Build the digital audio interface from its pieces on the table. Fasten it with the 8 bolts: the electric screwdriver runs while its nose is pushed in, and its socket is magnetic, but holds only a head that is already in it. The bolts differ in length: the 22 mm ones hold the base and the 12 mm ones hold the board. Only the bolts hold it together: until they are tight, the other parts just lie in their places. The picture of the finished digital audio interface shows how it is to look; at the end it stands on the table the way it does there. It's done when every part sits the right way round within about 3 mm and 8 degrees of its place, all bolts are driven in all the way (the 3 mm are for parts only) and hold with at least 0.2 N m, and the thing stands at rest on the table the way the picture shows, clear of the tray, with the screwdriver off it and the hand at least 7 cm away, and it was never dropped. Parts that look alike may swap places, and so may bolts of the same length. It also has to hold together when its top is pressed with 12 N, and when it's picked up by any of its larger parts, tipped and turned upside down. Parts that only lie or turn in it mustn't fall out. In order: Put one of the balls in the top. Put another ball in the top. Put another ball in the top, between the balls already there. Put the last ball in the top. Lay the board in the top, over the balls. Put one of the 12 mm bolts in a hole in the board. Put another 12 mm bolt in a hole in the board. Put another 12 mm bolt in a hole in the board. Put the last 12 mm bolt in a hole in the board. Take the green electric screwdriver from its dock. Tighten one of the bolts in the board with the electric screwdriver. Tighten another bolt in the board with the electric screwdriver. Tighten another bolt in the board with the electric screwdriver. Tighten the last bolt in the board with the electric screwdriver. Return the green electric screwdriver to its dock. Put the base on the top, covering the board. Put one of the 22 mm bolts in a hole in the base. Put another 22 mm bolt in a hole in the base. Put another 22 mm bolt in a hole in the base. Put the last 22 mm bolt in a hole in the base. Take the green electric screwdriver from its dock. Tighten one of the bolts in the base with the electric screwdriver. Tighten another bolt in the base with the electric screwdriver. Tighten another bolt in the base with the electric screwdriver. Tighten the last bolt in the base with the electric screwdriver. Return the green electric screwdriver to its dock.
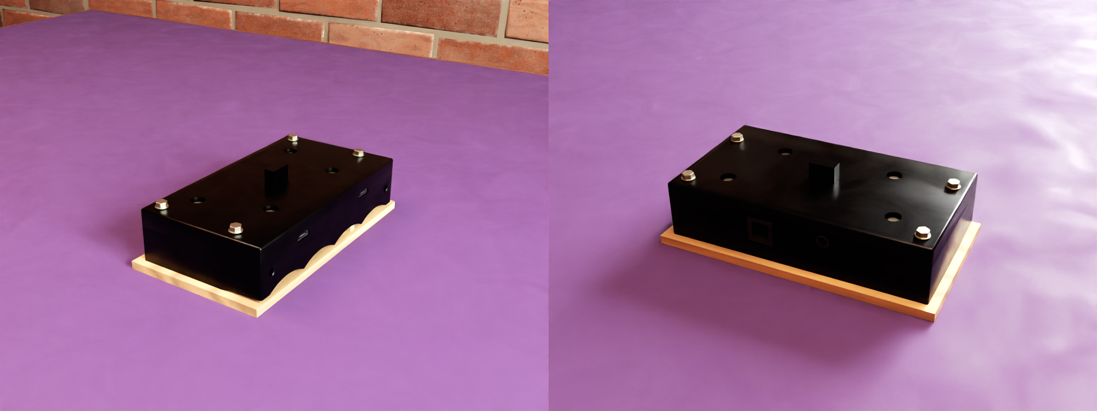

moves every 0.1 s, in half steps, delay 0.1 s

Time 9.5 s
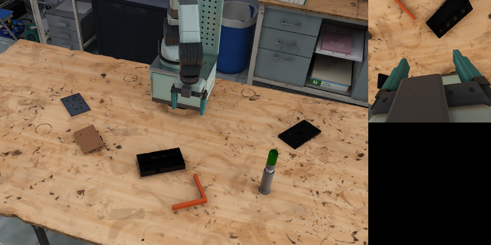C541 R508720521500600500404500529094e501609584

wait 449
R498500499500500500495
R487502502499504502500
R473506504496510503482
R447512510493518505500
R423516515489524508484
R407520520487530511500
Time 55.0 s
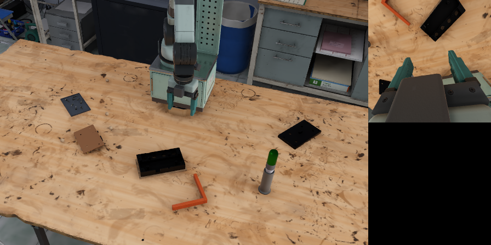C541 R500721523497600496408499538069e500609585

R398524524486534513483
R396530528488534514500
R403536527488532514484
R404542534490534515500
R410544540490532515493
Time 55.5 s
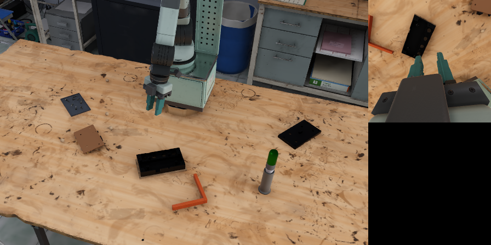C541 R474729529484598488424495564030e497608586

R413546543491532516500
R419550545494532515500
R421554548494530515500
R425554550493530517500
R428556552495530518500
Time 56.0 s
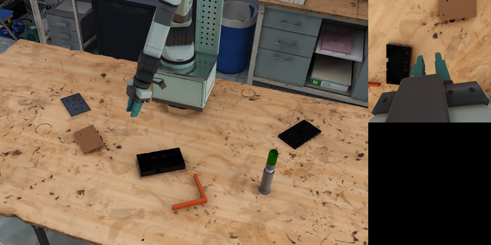C541 R454741540469594488444492582024e499614574

R431558551498528517500
R430564553499528515500
R432568554499528515500
R438570555499526515500
R439572558500524516500
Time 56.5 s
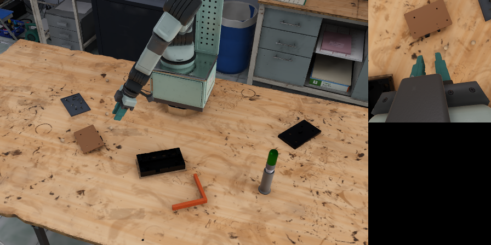C541 R434759555452588497471488595024e501634550

R445568554500522513500
R454562548500520512500
R471550532501514507500
R485538515
R496520503
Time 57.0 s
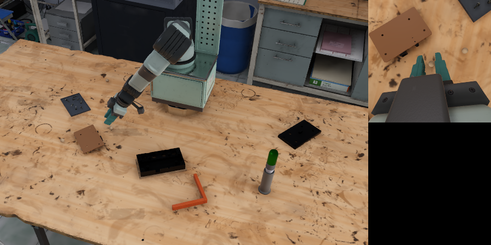C541 R422775567444583506489486598024e493660534

hold
hold
hold
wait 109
R499502502501500498500
R501508503504500493500
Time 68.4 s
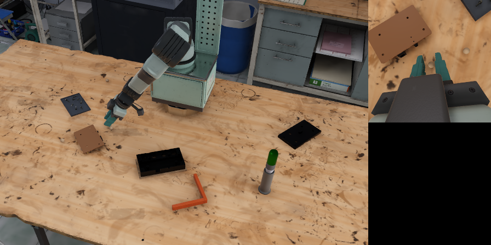C541 R422777567444583505489486598024e492663533

R502516501508500486500
R502522501510502478500
R499524502510500478500
R499526502506500485500
R500522500
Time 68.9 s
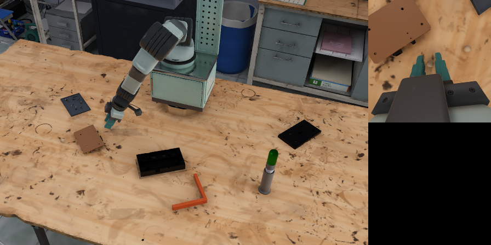C541 R422781567456589511487481597024e481659536

R500516500
hold
R500504500
hold
R500500500
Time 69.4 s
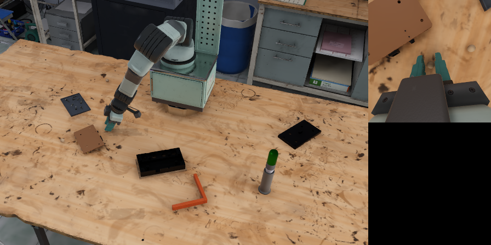C541 R422785567458590512487481597024e478661535

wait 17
R500500500500500500488
hold
hold
hold
hold
hold
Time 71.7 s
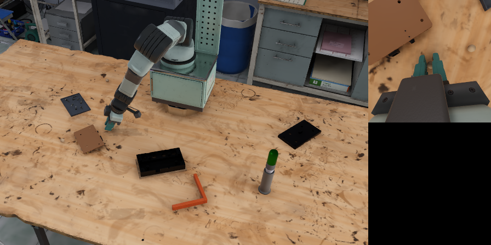C541 R422785567458590512487481597015e478661535

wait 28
R500494500
R500484500
R510470490500496500500
R523460474501490503500
R539460453500482504500
R550468438501476507500
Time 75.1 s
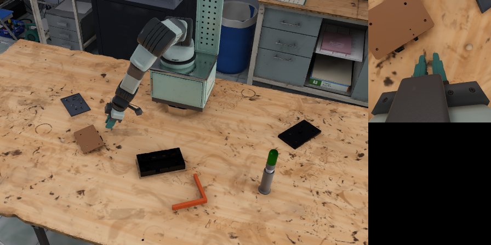C541 R423781566458590511485481597015e482655537

R558476431501474507500
R562478429499474506500
R565480426499472506500
R563486425498472508500
R562490424498470508500e601510519
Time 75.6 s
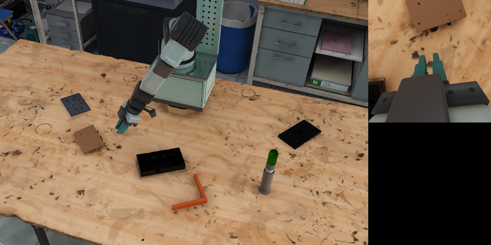C541 R437773549451587501465480591015e509651539

R563492423498470508500
R563496425496472507500
R563502425497472505500
R558508431497474505500
R553516440497476505500
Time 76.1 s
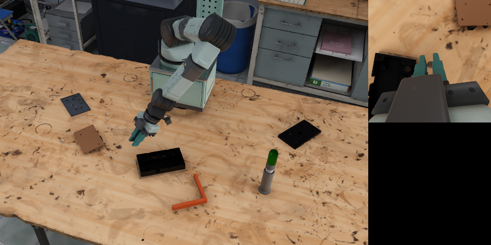C541 R456771527447584484441478578015e532654544

R539522458498482504500
R519524478
R506518494
hold
hold
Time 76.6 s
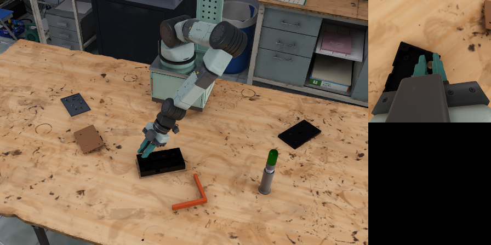C541 R464776518448582477433477570015e540661545

hold
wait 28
R498502499
R499504497
R499506497
R498508499
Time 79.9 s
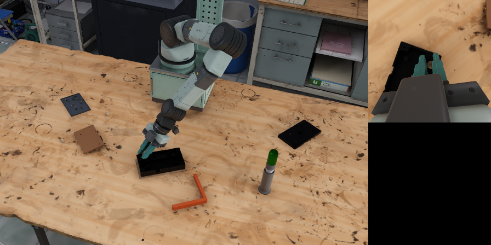C541 R464776517448582476433477571015e540662545

R500510500
R500510500
R500510500
R500510500
R502508501
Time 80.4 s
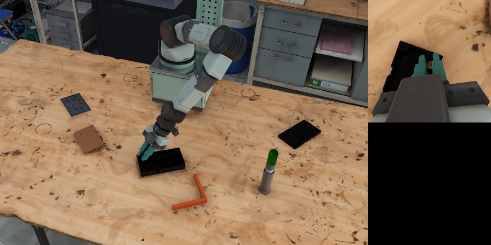C541 R464779517448582477433477571015e540664544

R500506500
hold
hold
R501500498
hold
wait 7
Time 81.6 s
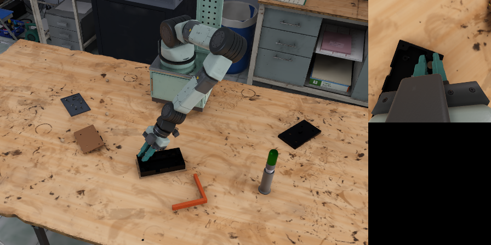C541 R464780517448582477433477571015e540665544

hold
hold
hold
hold
hold
hold
hold
hold
hold
hold
R499502502
R501502503
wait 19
R500500500500500500514
R500500500500500500503
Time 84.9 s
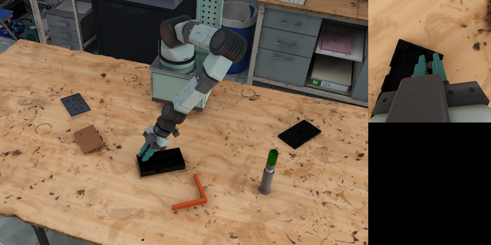C541 R464780518448582476433477571015e541666544

hold
hold
hold
hold
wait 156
R500492500
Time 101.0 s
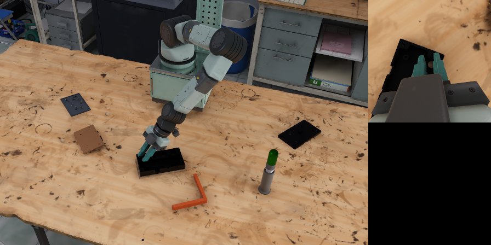C541 R464780518448582476433477571018e541666544

R498480499
R492470511499504497500
R480466532501512494505
R463470555503520490500
R449480573504528484503
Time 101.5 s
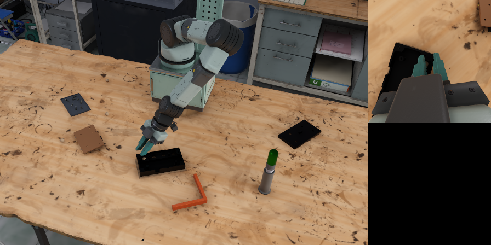C541 R462775521449583478435479573018e537659545

R443490583505534482500
R442494585503534481500
R443496583503532481500
R441498584502534480500
R442500585500534479500e358466518
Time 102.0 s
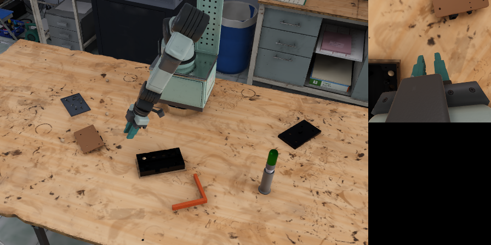C541 R447772544460591496458485589021e508645542

R445498584500532479505
R446498587500532479500
R446500587497532480500
R445506588496532482500
R443510588494532481505
